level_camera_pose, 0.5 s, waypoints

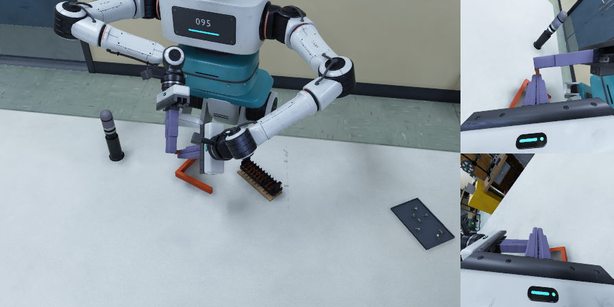R -163 815 843, -1 61 -79, -52 67 53, 1. L -133 849 856, -62 62 49, 0 -62 79, 0. Base. Camera 961, 0 70 71, 100 0 0
R459704461499561421448567553001 L467712464438562549500438579000 B500500500

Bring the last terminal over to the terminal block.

R459703461499561421448567553012
